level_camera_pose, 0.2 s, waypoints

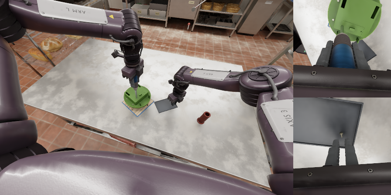R 193 660 406, 0 100 0, 86 0 52, 10. L -62 429 394, 0 100 0, 52 0 86, 34. Base. Head 10 55. Camera 696, 0 82 57, 100 0 0
R548665352500600500586500552010 L485607348500600500552500586034 B500500500 E500500

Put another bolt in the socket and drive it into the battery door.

L484607349500600500552500586000 E499500
